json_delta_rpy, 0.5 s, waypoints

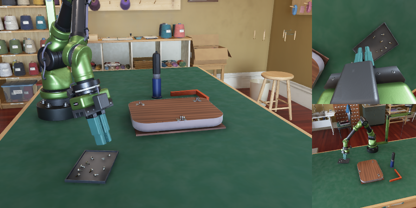R 169 -400 62, 22 -21 -95, -69 -73 0, 9. Camera 200 -1078 375, 15 94 -32, 99 -16 -1

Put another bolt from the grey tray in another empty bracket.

{"arm": {"position": {"x": -23.0, "y": -3.3, "z": -27.0}, "rotation": {"roll": -1.1, "pitch": -0.9, "yaw": -0.5}}}
